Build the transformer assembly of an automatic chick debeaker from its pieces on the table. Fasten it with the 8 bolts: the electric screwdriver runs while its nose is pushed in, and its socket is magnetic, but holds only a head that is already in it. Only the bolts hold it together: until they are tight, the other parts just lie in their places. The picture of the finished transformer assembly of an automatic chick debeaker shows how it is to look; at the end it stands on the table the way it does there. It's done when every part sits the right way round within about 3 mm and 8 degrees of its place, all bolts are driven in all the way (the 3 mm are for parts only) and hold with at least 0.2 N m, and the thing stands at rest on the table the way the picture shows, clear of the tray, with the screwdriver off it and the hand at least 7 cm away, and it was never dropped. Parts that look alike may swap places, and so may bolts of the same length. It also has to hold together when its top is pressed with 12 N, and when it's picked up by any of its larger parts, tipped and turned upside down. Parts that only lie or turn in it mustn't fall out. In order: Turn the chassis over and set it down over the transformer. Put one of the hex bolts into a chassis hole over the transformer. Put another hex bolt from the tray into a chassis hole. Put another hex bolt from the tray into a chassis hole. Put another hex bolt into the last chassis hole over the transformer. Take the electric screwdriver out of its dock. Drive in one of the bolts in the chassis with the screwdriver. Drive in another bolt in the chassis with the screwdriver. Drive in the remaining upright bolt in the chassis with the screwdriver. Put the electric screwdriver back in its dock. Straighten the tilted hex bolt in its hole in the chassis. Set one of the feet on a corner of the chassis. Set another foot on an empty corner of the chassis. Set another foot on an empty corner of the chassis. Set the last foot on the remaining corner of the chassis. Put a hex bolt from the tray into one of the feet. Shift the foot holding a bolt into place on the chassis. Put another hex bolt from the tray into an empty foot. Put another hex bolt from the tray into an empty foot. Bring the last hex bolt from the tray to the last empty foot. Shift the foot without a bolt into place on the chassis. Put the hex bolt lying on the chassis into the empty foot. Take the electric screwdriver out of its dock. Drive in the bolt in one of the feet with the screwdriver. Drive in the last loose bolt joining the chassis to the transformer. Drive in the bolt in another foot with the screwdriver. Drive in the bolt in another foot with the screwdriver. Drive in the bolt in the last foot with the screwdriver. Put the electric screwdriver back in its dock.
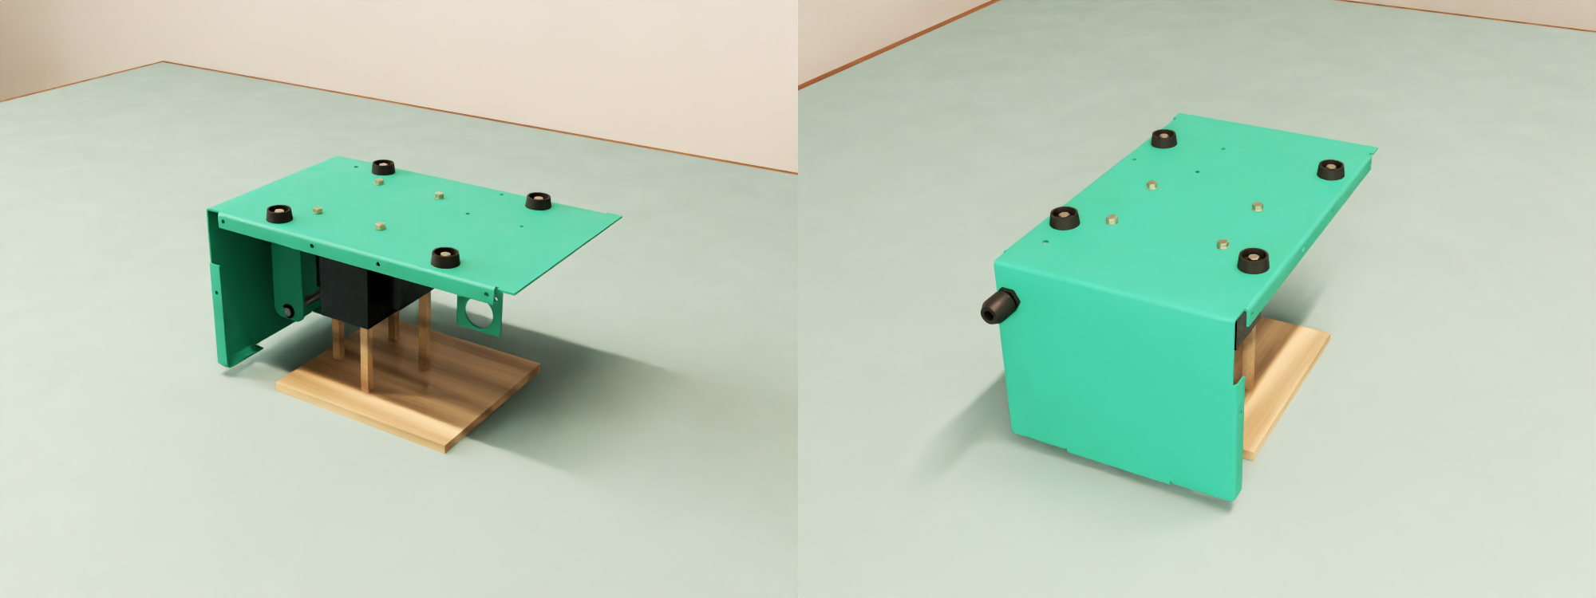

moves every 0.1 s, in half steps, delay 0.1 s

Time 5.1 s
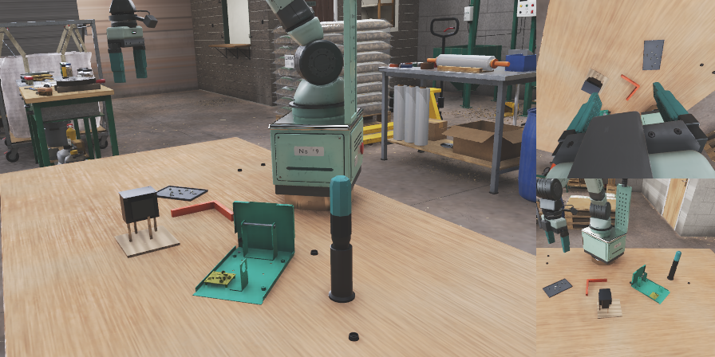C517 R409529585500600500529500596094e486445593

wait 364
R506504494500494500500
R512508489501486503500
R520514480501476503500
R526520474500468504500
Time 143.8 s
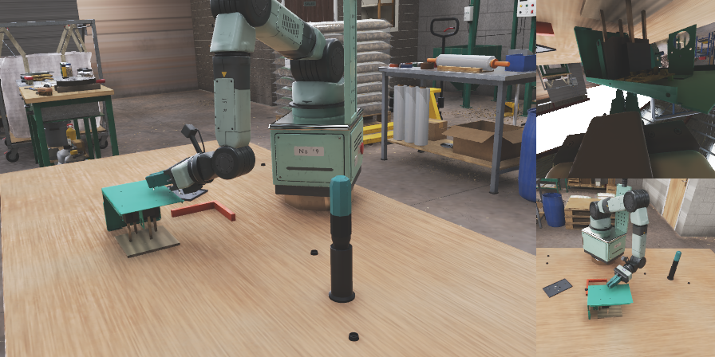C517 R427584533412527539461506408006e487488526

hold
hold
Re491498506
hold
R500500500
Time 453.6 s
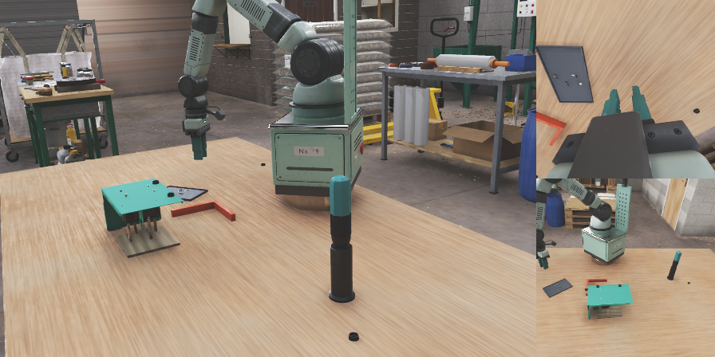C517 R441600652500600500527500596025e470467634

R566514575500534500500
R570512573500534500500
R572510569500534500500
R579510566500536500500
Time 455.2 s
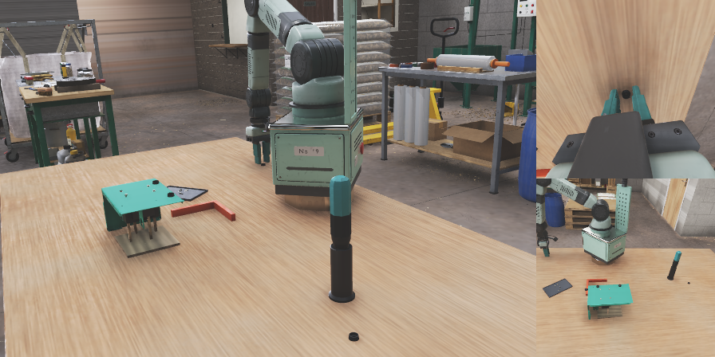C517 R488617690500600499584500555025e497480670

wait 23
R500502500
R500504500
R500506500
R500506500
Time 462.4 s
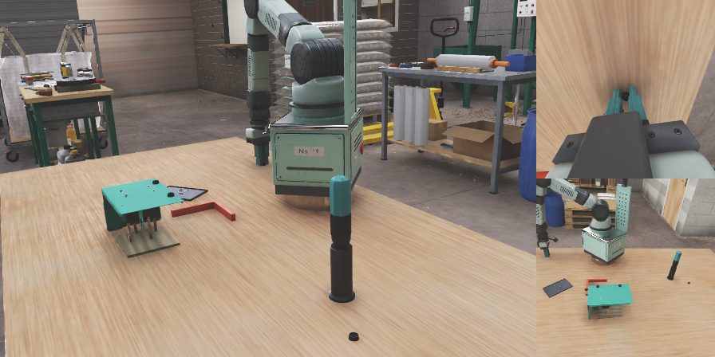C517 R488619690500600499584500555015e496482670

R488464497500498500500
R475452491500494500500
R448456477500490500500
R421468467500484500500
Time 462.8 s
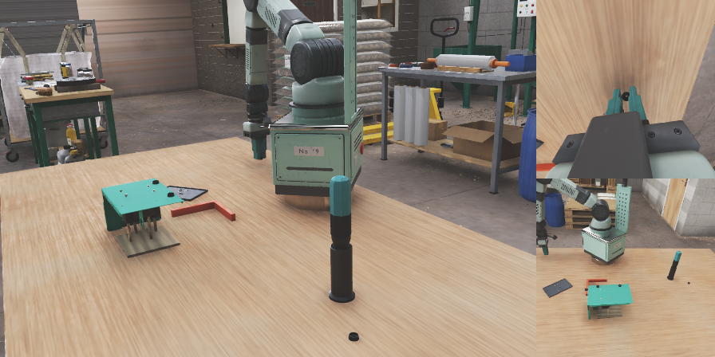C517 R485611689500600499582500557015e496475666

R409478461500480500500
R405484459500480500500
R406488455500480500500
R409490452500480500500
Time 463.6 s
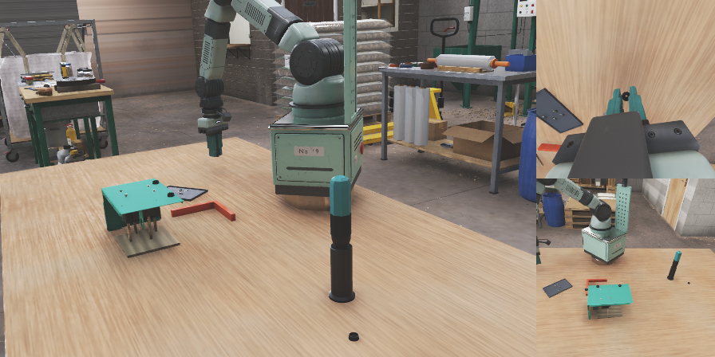C517 R447603669501600500563500578015e473472645

R423486430499482502500
R425486427500482500500
R431486421500482500500
R439486421500482500500
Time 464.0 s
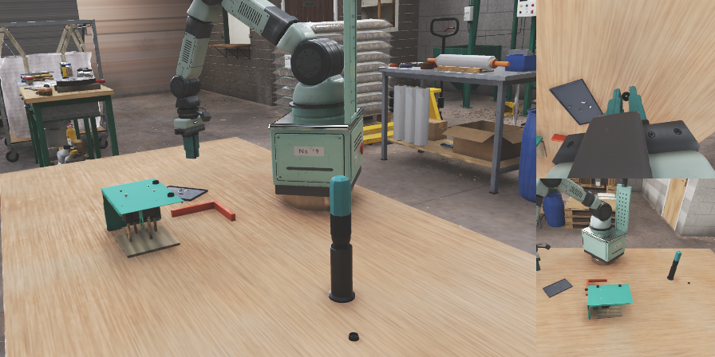C517 R430600654500600500551500586015e466472633

R437484416500482500500
R443484414500482500500
R448484410500482500500
R453484409500482500500
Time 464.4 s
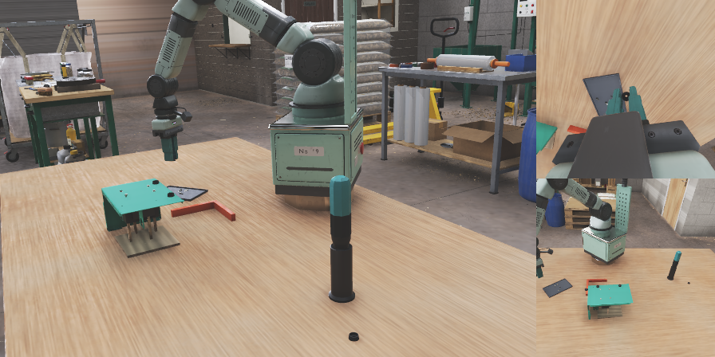C517 R416597636501600500539500592015e460472620

R457484407499482502500
R459482403499482502500
R465482402500482500500
R469482403500484500500
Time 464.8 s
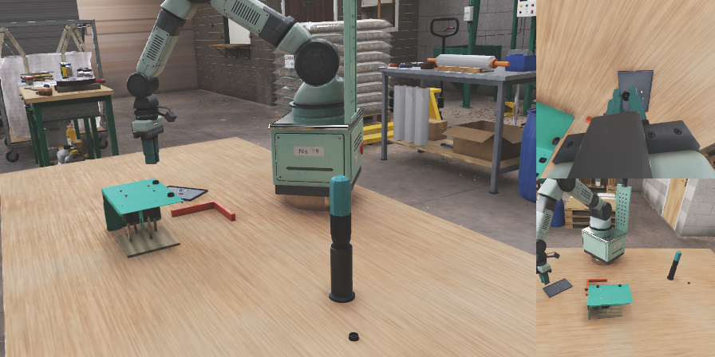C517 R407593615500600500526500597015e458471608

R475482401500484500500
R477482401500484500500
R482480397500482500500
R487480400500484500500
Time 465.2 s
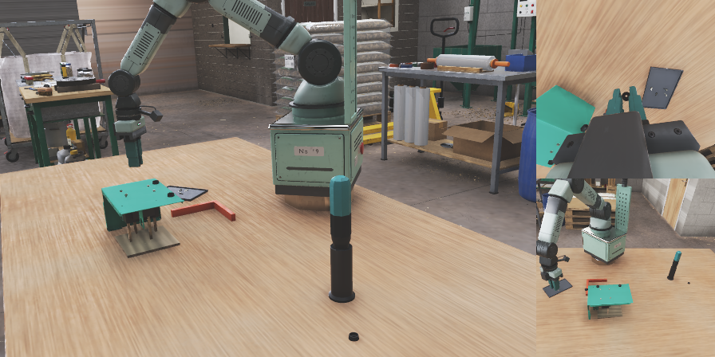C517 R401589593500600500513500599015e457472595

R493480399500484500500
R498480395500484500500
R500480396499484502500
R502482400498484499500
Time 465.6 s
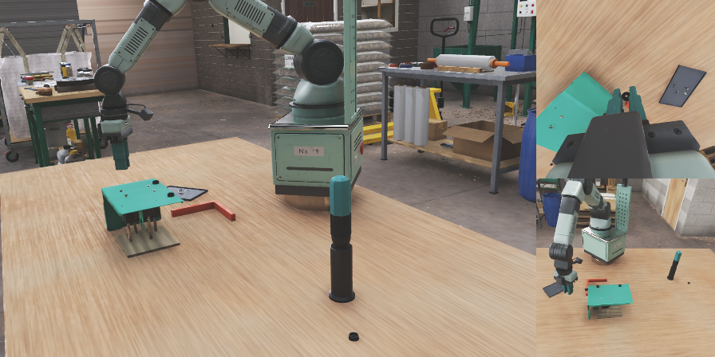C517 R399585571500600501501499600015e458472584

R507482396498484499500
R507486396500484500500
R506494404500486500500
R505504413500488500500
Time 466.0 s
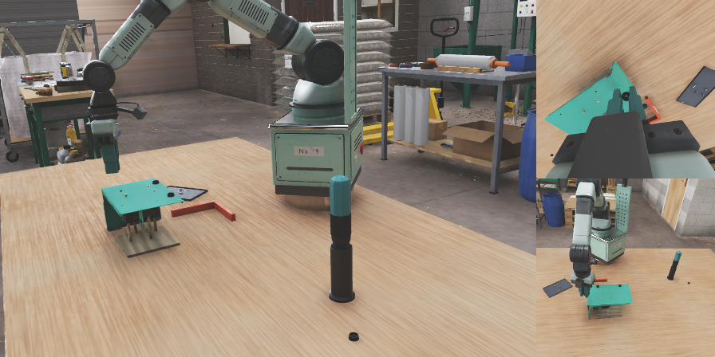C517 R400581546500600500487500599015e460474570

R502518440499490502500
R503530469
R502530489500498500500
R499524497
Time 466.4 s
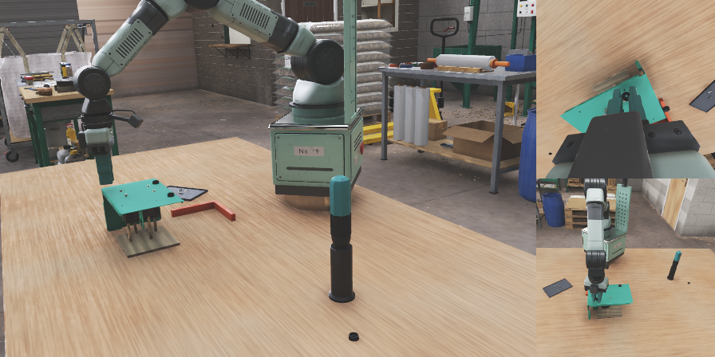C517 R401585535500600500482500598015e460478566

R497514501
hold
hold
hold
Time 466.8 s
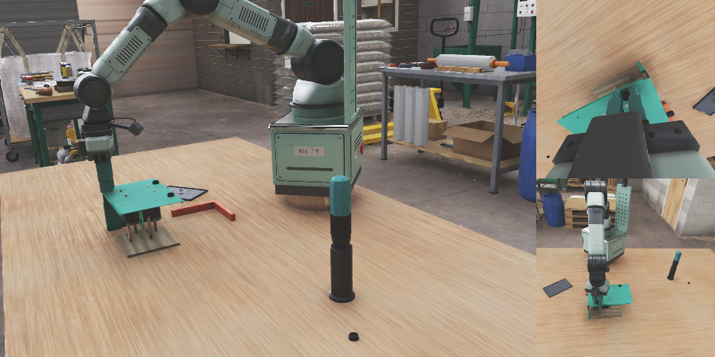C517 R401588534500600500481500598015e459480565

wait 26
R500502500
R500504500
R500506500
R500504500
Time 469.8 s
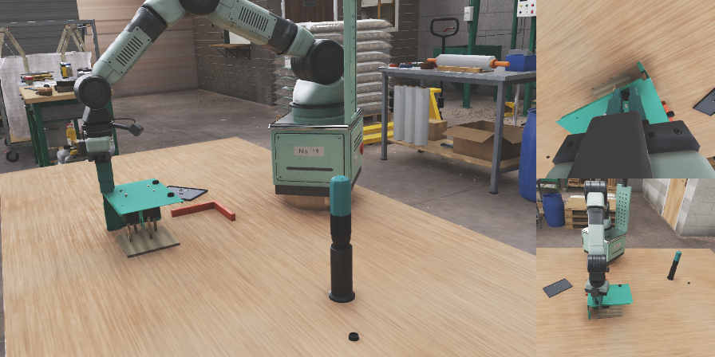C517 R401589535500600500481500598015e458481565

R500502500
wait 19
R500502500500500500509
hold
hold
hold
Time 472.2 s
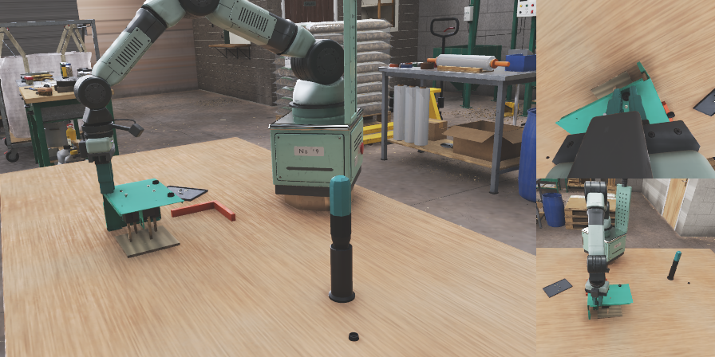C517 R401589534500600500481500598024e458481565

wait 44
R500498500
R500490500
R500478500
R502460494500498500500
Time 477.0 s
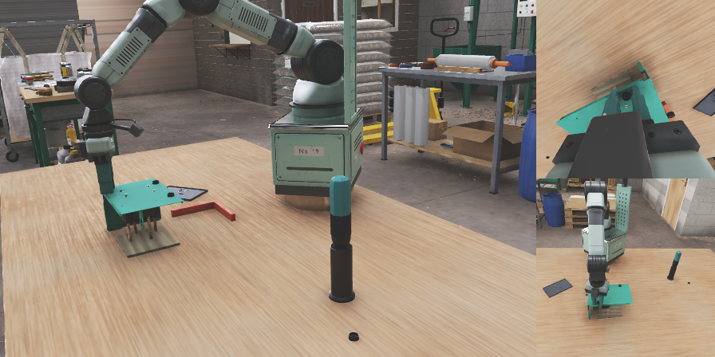C517 R401588535500600500481500598024e459480565

R507444485497494501500
R517442459497484501500
R527454434494472501500
R536470416493464500500
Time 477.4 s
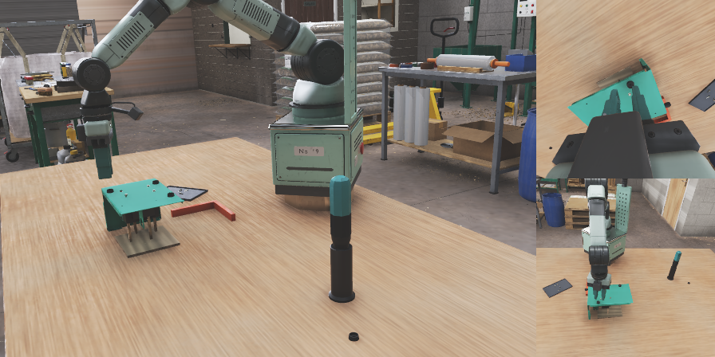C517 R403578530500600499476501597024e462474565

R539486416493464500500
R541496412493464500500
R541500412493462500500
R543502413493462500500
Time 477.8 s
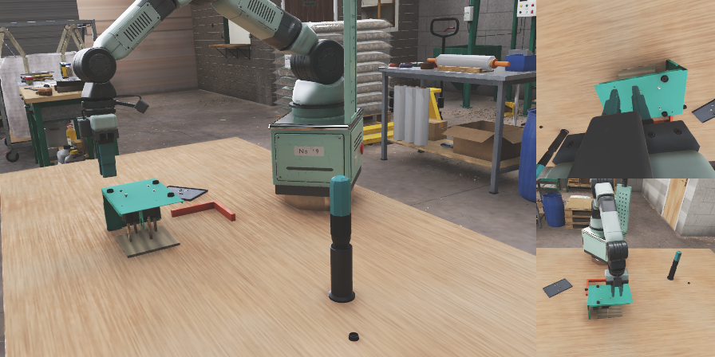C517 R411573512500600493451506587024e465474560

R546502416493464500500
R551502416493464500500
R552500422492464502500
R557500420490462501500
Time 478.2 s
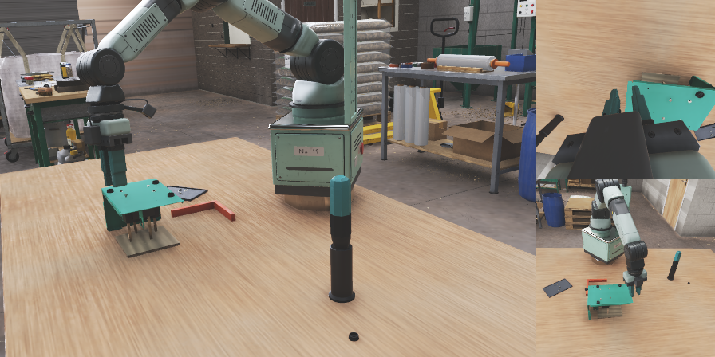C517 R421574494503599489428510569024e467477554

R559498421491462499500
R561498425493464500500
R566498426492464502500
R567500427490464501500
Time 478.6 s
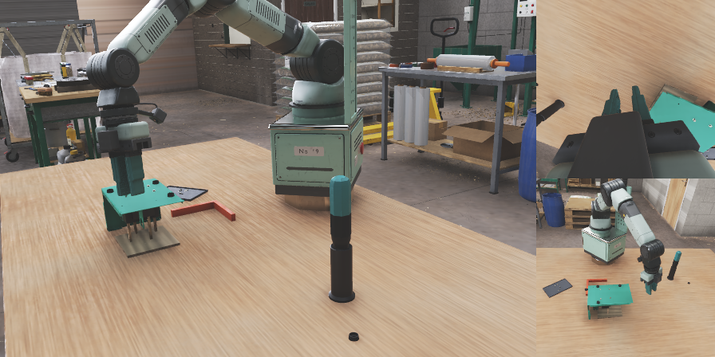C517 R436573474507598483410513542024e471480546

R571500429490464501500
R573502433490464501500
R578502433490464501500
R579504439490464501500
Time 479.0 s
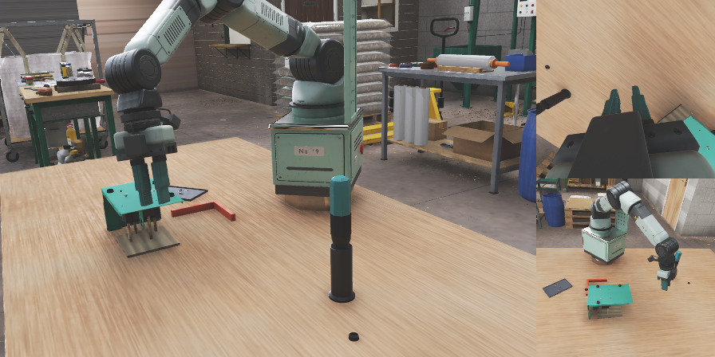C517 R451574459511597479402515515024e474483539

R580506441490464501500
R583508443490464501500
R587508444490464501500
R590514448488464500500
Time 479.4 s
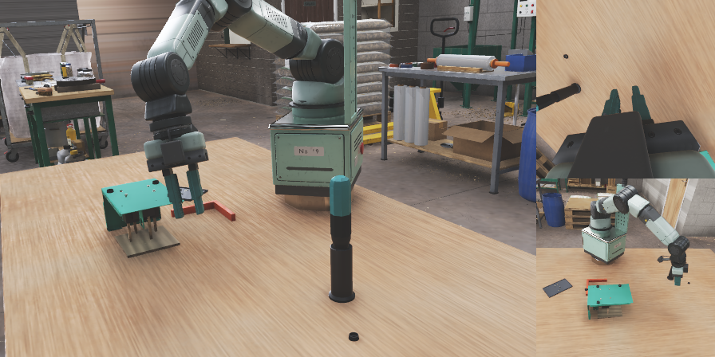C517 R469575446517595476402514486024e479488532

R590518451488466500500
R594526453488464500500
R593530457487464501500
R593536462489466503500
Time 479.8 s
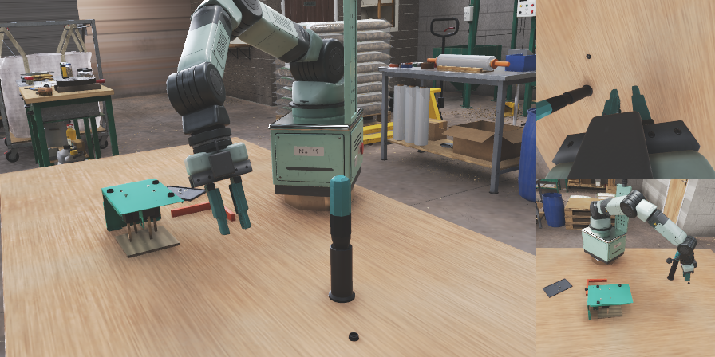C517 R490580436524593473410512459024e484494525

R592538466490468501500
R590544469488468500500
R591550472488468500500
R590556474488470500500
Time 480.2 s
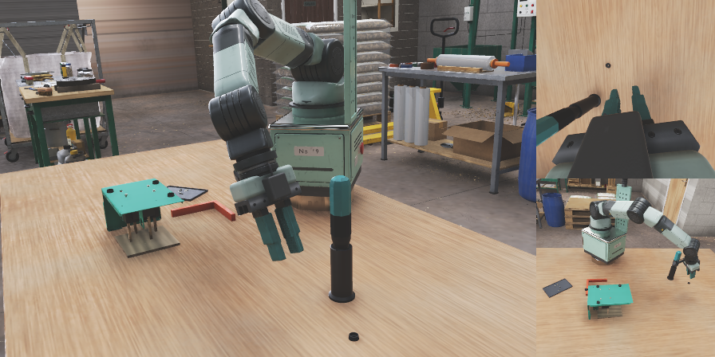C517 R507587429529592473421507440024e489501520

R581560476488472500500
R573570478489476498500
R558576482491480499500
R534568491494488498500
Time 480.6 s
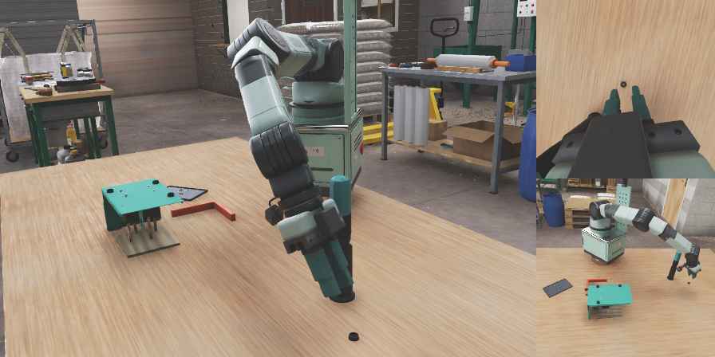C517 R527603423536589472437502422024e498518512

R518558497
R504542498
R501532498
R500516500
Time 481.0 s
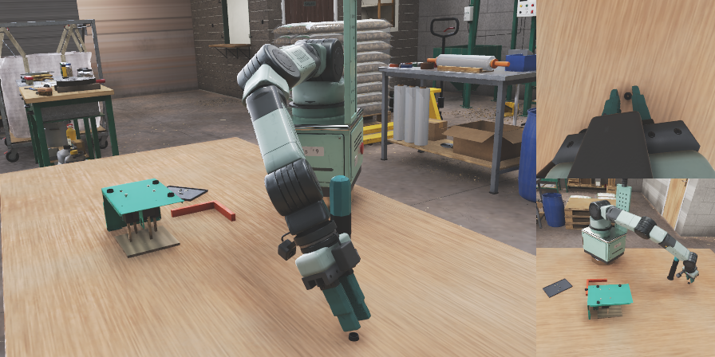C517 R530614422538588472440501420024e500525511

hold
hold
hold
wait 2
R500502500
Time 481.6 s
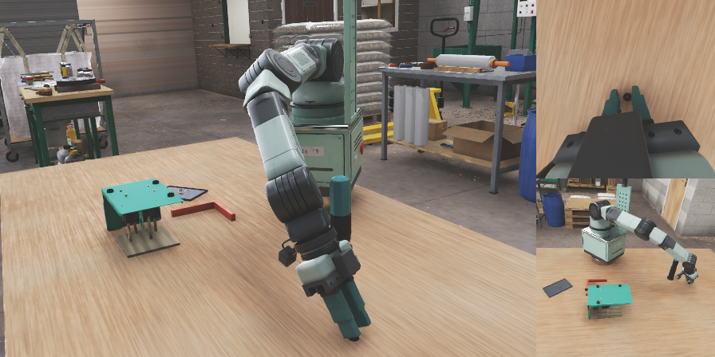C517 R530616422538588472440501420024e501527511

hold
R500500500
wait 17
R500502500
R498506499
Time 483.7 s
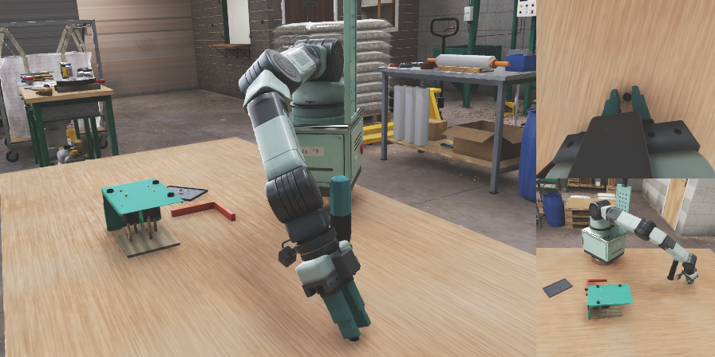C517 R530616422538588472440501420024e501527511

R498508499
R500506500
R502504501
R500504500500500500497
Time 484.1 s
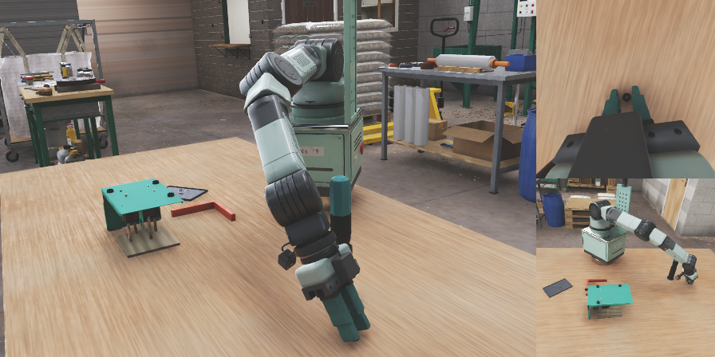C517 R530617422538588472440501420024e501529511

hold
hold
R500500500500500500497
hold
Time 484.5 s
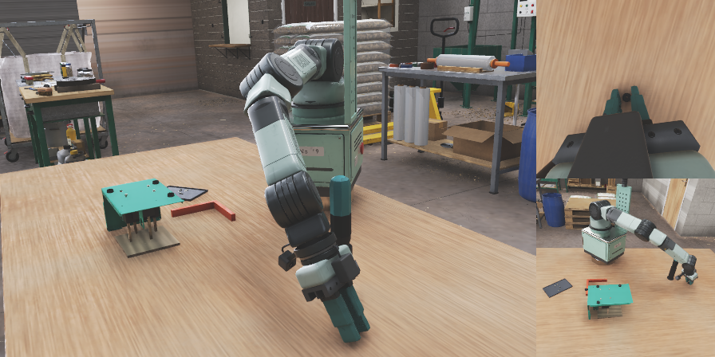C517 R530618422538588472440501420018e501529511

R500500500500500500497
hold
R500500500500500500497
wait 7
Re507492497
hold
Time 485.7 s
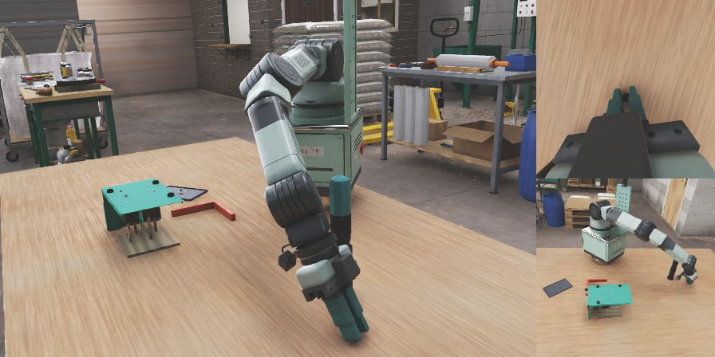C517 R530618422538588472440501420015e501529511

hold
hold
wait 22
R500494500
R500484500
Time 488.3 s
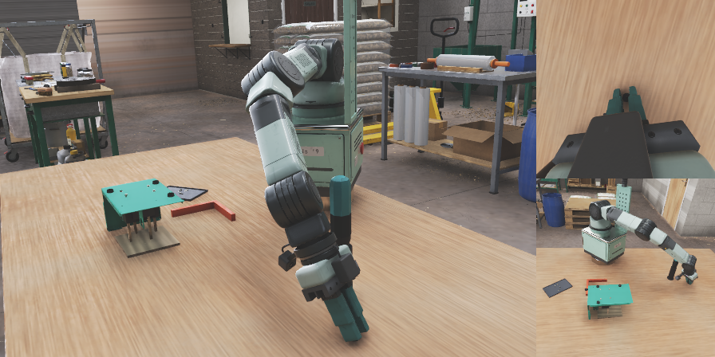C517 R530618422538588472440501420015e502528511

R494470501
R482456505500502500500
R459452512500508500500
R432462521500514500500
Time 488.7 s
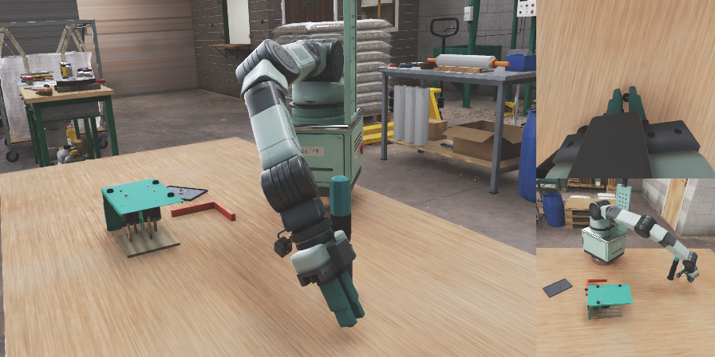C517 R527610423537588471438500421015e500522512

R412472527500518500500
R403480531500520500500
R403486534500520500500
R404488536500520500500
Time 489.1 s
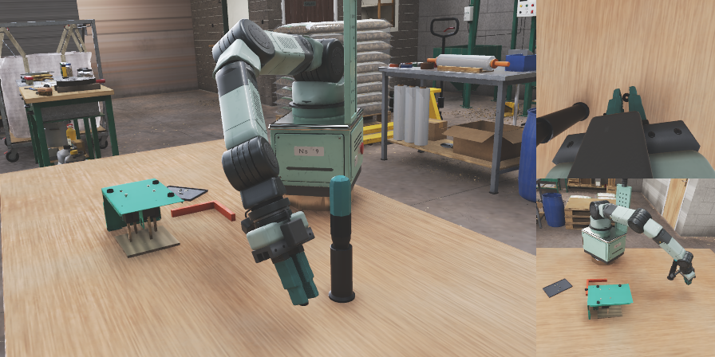C517 R508604429533588466428500431015e488512518

R406488537502520501500
R406486540502520501500
R407486546501520498500
R412484546500520500500
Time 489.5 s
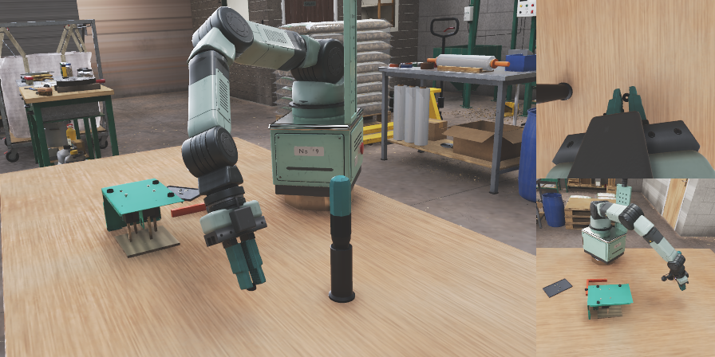C517 R487601438527588462418500443015e477505527

R412482549500520500500
R413480552500520500500
R414482557500520500500
R417480561500520500500
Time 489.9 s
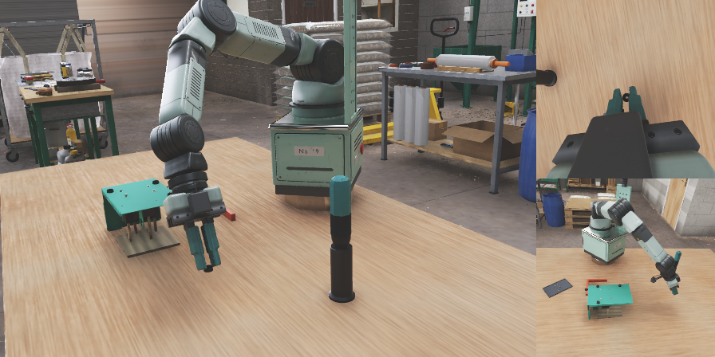C517 R469597449521588458410500456015e468499537

R417478564500520500500
R423478562502520501500
R426478565502522501500
R427476570500522500500
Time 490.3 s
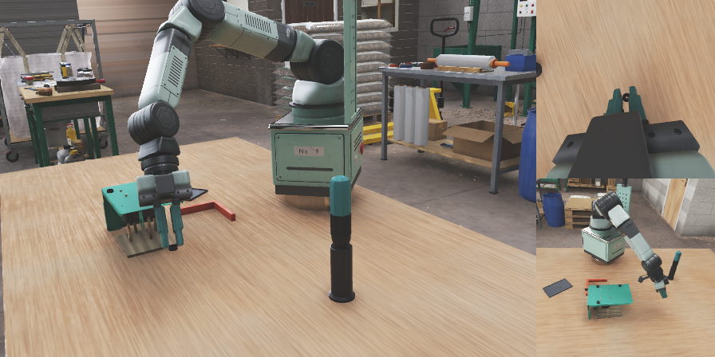C517 R449592465513588455404500473015e460490553

R431474572501520498500
R431472575501522498500
R436472575500522500500
R440472576500520500500
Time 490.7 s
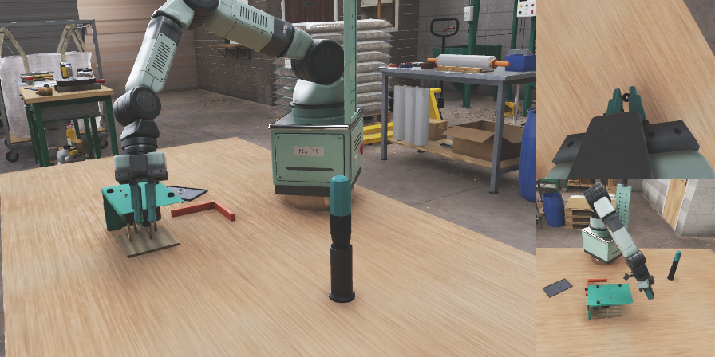C517 R434586481506588453401500489015e457483566

R443470580500520500500
R443470582500522500500
R447478580500522500500
R452490576502520501500
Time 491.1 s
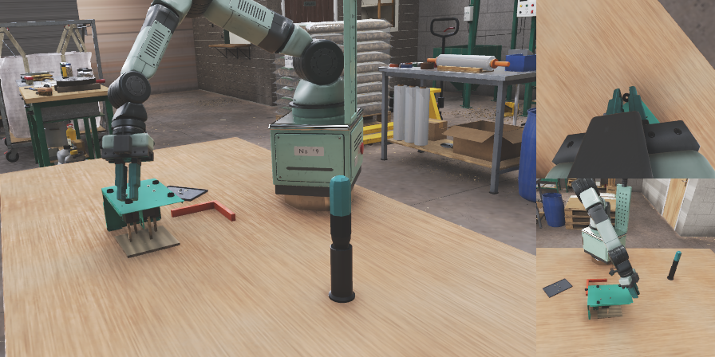C517 R423581496499588453400500503015e456477576

R464506558502514501500
R480524532500508500500
R493532512
R498530503
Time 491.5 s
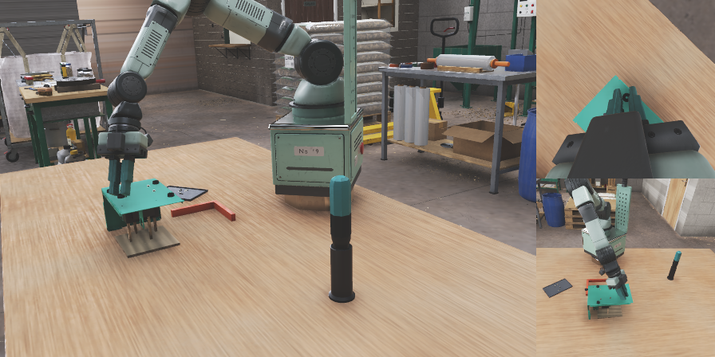C517 R417584507494588453401500512015e454477584

R498518499
hold
hold
hold
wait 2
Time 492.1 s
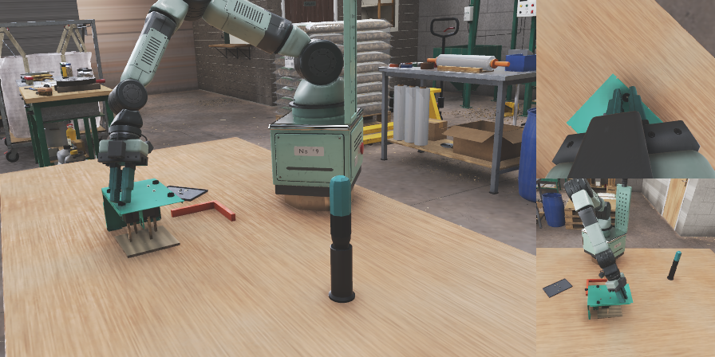C517 R417586507494588453401500512015e454479583

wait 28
R499502502
R499504502498502499500
R499506502
hold
R500502500
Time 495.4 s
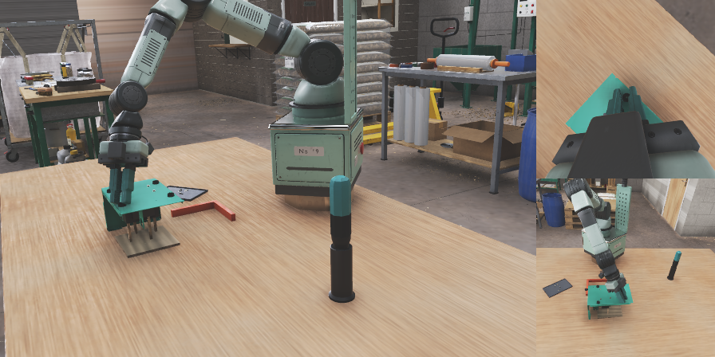C517 R416587507494588453401501513015e453480584

hold
hold
hold
hold
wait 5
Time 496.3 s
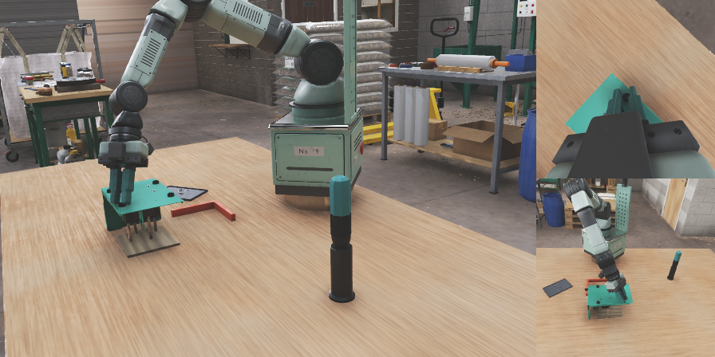C517 R416587507494588453401501513015e453480584

hold
hold
hold
hold
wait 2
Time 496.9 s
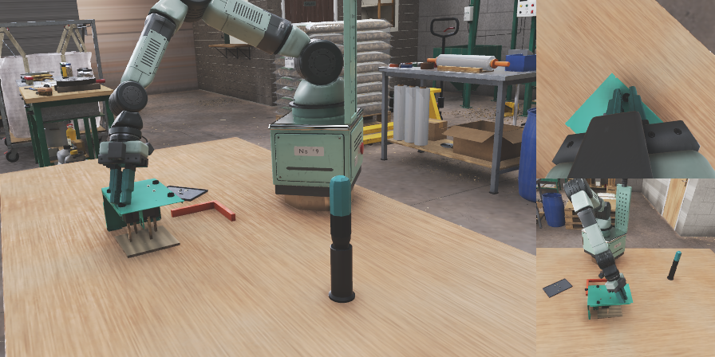C517 R416587507494588453401501513015e453480584

hold
hold
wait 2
R500502500500500500509
hold
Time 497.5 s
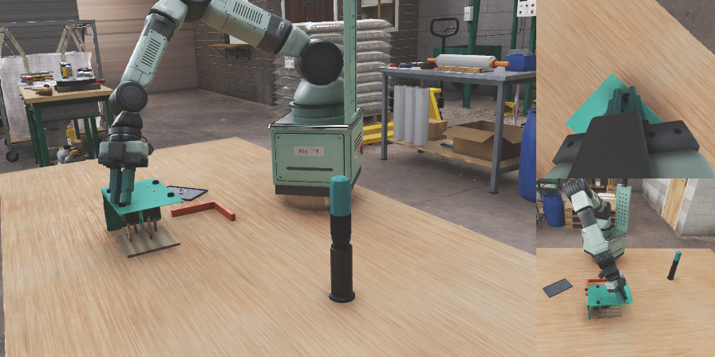C517 R416587507494588453401501513015e453480584

hold
hold
hold
hold
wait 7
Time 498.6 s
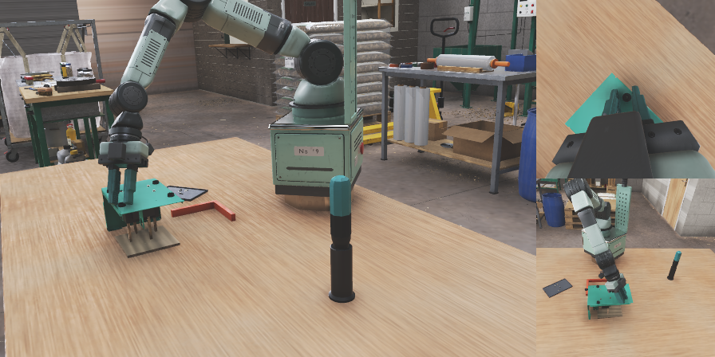C517 R416588507494588453401501513024e453480584

hold
hold
hold
hold
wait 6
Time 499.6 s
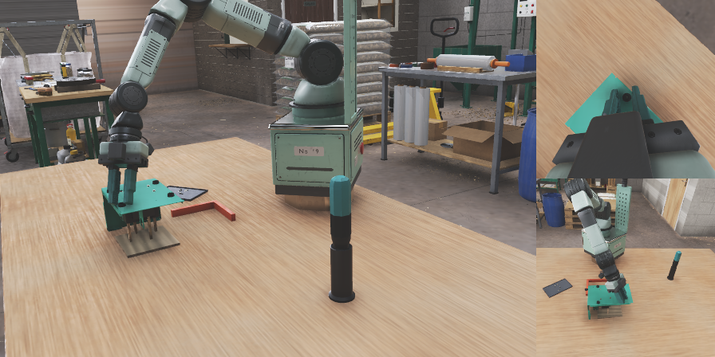C517 R416588507494588453401501513024e453480584

hold
hold
hold
hold
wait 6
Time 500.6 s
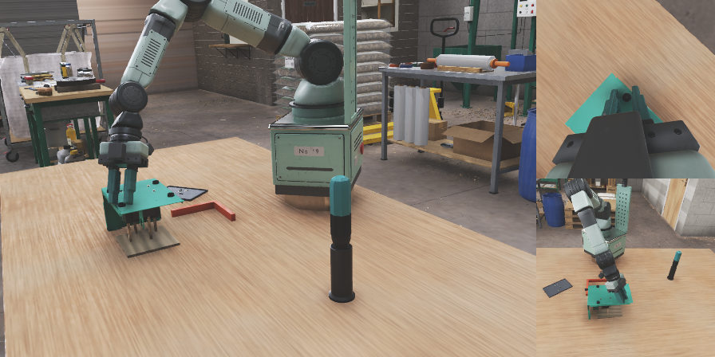C517 R416588507494588453401501513024e453480584

hold
hold
hold
hold
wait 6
